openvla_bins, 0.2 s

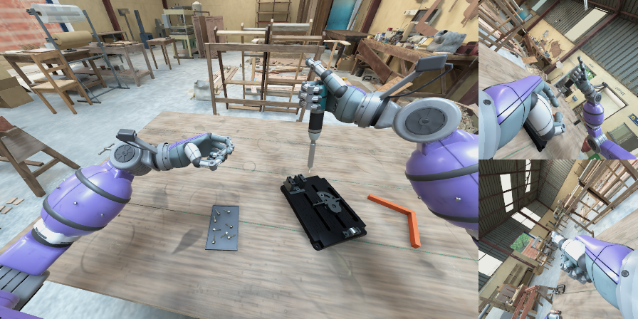R 111 -149 348, -100 -5 7, 9 -61 79, 0, tips 65 95 80, 22 34 63, 5 32 61, -12 31 58. L -21 -3 349, 86 37 -36, -52 61 -60, 5, tips 17 -32 106, 18 -62 107, 6 -43 74, -10 -40 66. Base. Head 10 42. Camera 514, 0 -74 -67

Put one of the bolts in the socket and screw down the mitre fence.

159 143 145 134 125 137 0 128 128 128 128 128 128 128 128 128 128 128 128 125 127 129 136 119 138 14 128 128 128 128 128 128 128 128 128 128 128 128 128 128 128 128 128
